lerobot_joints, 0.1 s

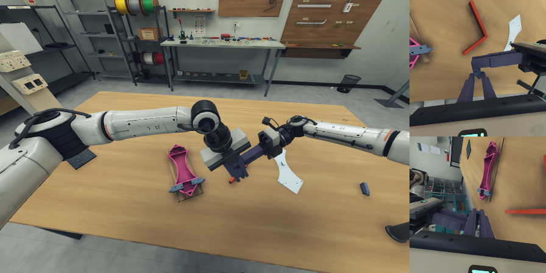R joints 81 46 -106 76 -21 73 -18, 435 -112 133, -34 84 -43, 16 -40 -90, 10. L joints 82 14 -87 98 -92 65 102, 392 -120 140, -4 -46 -89, 34 -84 42, 21. Torso joints 337. Base. Head 0 44. Camera 152 0 550, 72 0 -69, 0 -100 0
{"right_j1.pos": 81.4, "right_j2.pos": 46.2, "right_j3.pos": -106.1, "right_j4.pos": 75.7, "right_j5.pos": -21.2, "right_j6.pos": 73.3, "right_j7.pos": -18.0, "right_grip.pos": 8, "left_j1.pos": 81.8, "left_j2.pos": 13.7, "left_j3.pos": -86.7, "left_j4.pos": 98.3, "left_j5.pos": -91.8, "left_j6.pos": 65.4, "left_j7.pos": 102.2, "left_grip.pos": 16, "t1.pos": 336.5, "forward.pos": 0.0, "left.pos": 0.0, "turn_left.pos": 0.0, "pan.pos": -0.1, "tilt.pos": 43.9}

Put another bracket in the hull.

{"right_j1.pos": 81.4, "right_j2.pos": 46.2, "right_j3.pos": -106.1, "right_j4.pos": 75.7, "right_j5.pos": -21.2, "right_j6.pos": 73.4, "right_j7.pos": -18.0, "right_grip.pos": 19, "left_j1.pos": 81.8, "left_j2.pos": 13.7, "left_j3.pos": -86.7, "left_j4.pos": 98.3, "left_j5.pos": -91.8, "left_j6.pos": 65.4, "left_j7.pos": 102.2, "left_grip.pos": 9, "t1.pos": 336.5, "forward.pos": 0.1, "left.pos": 0.0, "turn_left.pos": 0.0, "pan.pos": -0.1, "tilt.pos": 43.9}
